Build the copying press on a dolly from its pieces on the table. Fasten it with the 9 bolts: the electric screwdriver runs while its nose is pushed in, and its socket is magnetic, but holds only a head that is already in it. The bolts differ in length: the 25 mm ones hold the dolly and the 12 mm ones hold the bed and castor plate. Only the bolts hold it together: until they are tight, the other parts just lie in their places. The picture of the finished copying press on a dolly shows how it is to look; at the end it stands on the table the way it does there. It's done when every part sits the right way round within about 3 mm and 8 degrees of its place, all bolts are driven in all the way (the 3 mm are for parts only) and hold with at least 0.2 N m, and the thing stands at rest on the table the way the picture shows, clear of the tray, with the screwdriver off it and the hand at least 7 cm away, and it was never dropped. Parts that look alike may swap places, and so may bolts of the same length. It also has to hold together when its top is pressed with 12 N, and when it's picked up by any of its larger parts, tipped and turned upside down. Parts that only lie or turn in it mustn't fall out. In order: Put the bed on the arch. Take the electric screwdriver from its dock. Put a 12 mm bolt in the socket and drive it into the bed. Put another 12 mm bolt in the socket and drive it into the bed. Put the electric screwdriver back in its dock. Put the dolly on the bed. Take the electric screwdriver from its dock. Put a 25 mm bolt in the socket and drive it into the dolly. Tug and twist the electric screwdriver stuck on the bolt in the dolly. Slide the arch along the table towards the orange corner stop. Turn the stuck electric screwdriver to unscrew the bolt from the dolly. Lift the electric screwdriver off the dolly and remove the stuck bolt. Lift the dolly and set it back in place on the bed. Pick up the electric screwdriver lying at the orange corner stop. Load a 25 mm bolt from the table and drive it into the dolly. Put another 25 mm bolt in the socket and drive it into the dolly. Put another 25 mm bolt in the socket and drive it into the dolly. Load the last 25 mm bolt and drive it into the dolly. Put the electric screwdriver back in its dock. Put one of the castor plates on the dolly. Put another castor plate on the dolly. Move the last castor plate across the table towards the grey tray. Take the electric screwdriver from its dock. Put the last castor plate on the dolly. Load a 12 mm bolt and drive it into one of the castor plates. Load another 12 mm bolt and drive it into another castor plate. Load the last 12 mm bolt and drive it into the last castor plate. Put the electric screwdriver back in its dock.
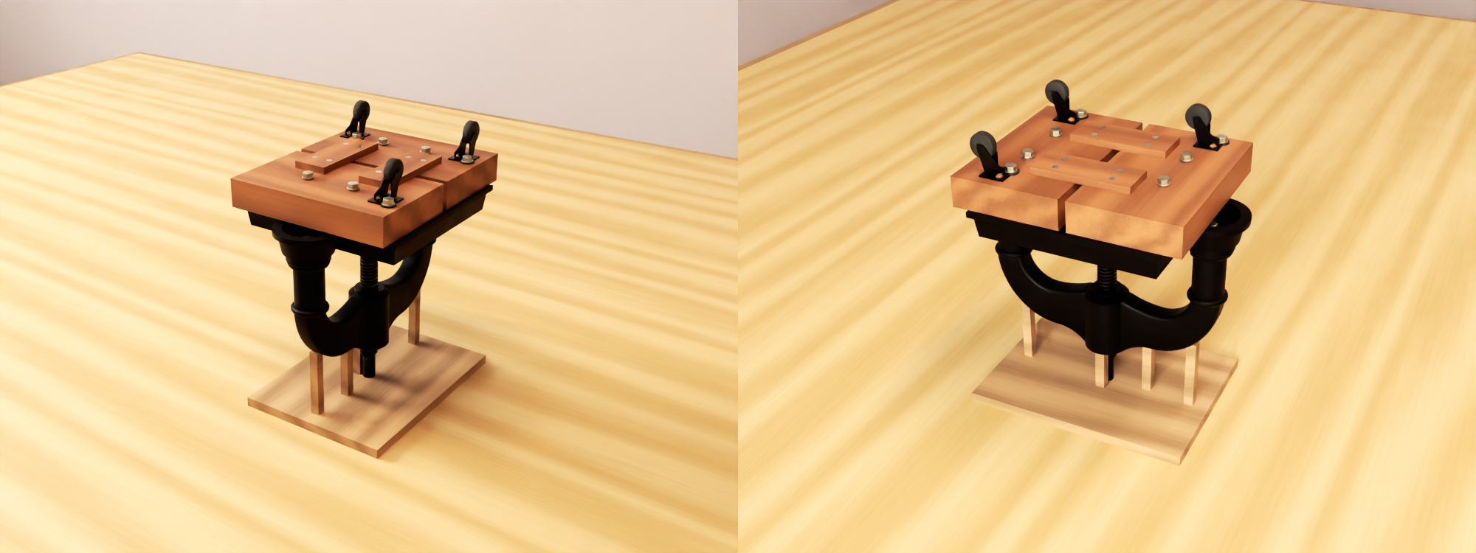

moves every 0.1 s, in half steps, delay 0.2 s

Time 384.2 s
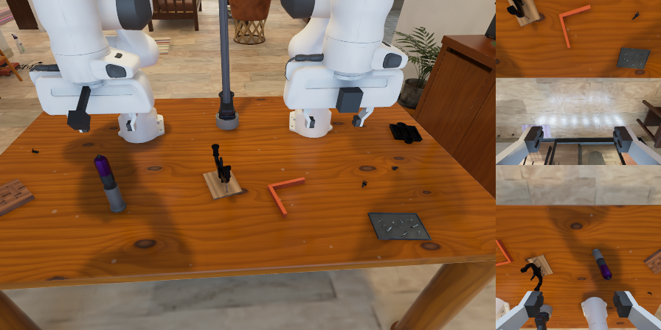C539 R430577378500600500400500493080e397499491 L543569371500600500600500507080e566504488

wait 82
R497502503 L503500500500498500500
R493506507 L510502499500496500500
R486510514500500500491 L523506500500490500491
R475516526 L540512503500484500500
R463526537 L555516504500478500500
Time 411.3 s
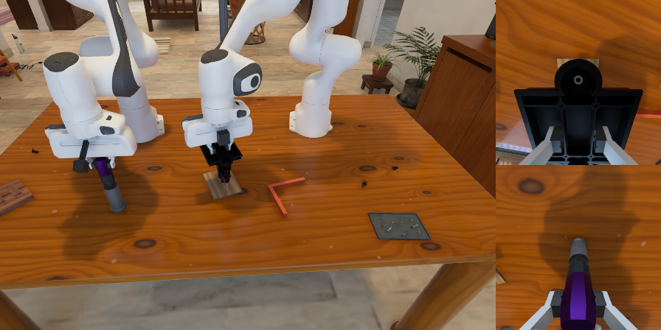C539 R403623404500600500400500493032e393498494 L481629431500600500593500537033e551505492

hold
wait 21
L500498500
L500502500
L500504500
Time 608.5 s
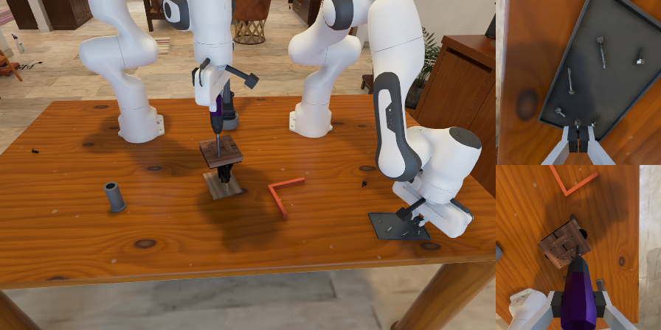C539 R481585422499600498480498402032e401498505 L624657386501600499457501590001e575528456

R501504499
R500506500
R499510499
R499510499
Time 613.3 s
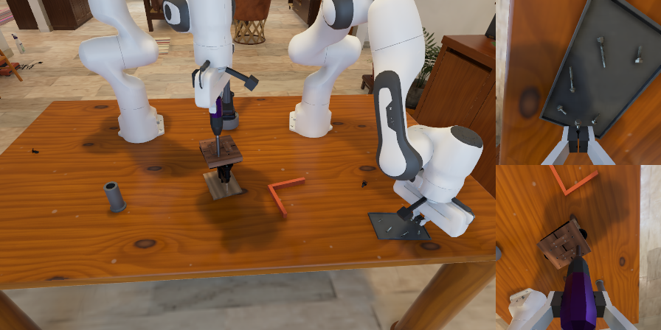C539 R481586421499600498480498402032e401498504 L625657386501600499457501590001e575528456

hold
hold
hold
R500506500 L499498501501500501500
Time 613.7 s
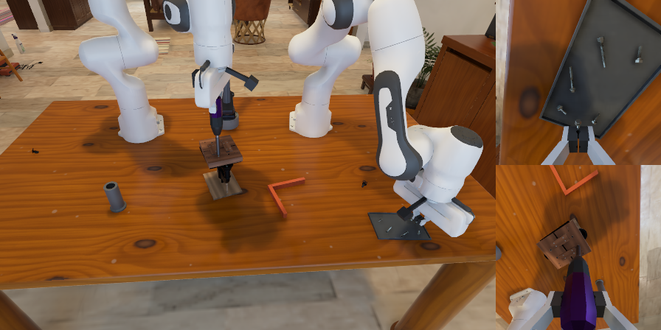C539 R481586421499600498480498402032e401498504 L625657386501600499457501590001e575528456

R501500501 L497492500500500503500
R501496501 L493484501500502506500
R501494501 L486476506504504510500
R500494500 L475468509507508516500
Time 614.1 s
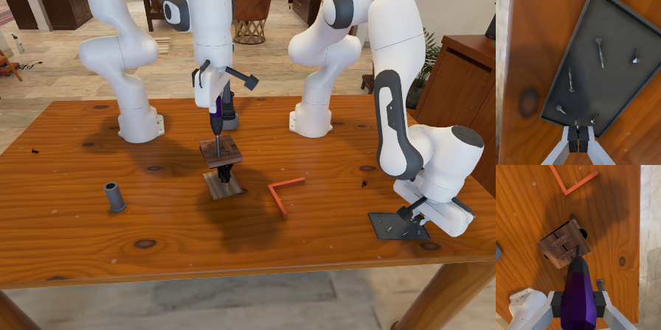C539 R481586421499600498480498402032e401498504 L624656386499600500457500590001e576527457

R500496500 L462462513507512521500
R500498500 L451460516507514527500
R500500500 L442462519507516530500
R500500500 L436464522507516532500
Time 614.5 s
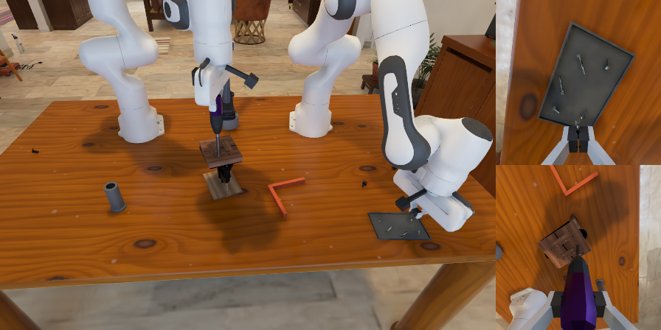C539 R481585421499600498480498402032e401498504 L619650387489599504463492592001e577523461

R499500501 L434468524509516534500
L432472523507516532500
R500500500 L431476522506514534500
R501500499 L431476522504514535500
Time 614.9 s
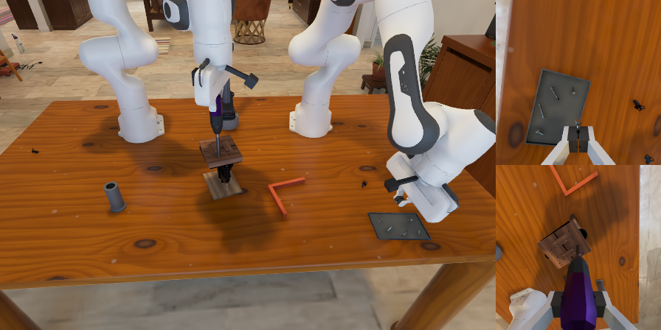C539 R481585422499600498480498402032e401498505 L606642392468594512477481595001e579517466

L429476523504514535500
R501500499 L429478523503514534500
R501500501 L429480526502514535500
L429478526503512537500
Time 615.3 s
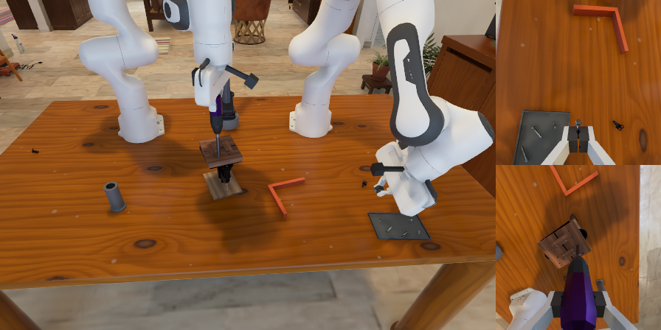C539 R481585421499600498480498402032e401498504 L591637397448584519493474596001e580515469

R500500503 L428478524503510537500
L429478526500510537500
R500500500 L428478527499510535500
R499502499 L428478527499510535500
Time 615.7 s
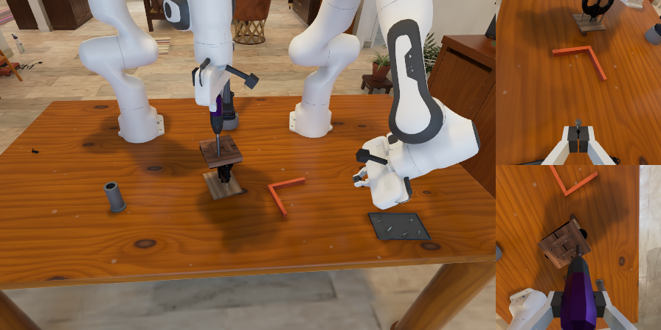C539 R481585422499600498480498402032e401498505 L574632403429566526511473596001e581514470

R499506499 L429478526500510537500
R500508500 L431480524499508538500
R500510500 L429482526499506538500
R500510500 L429484526497504537500
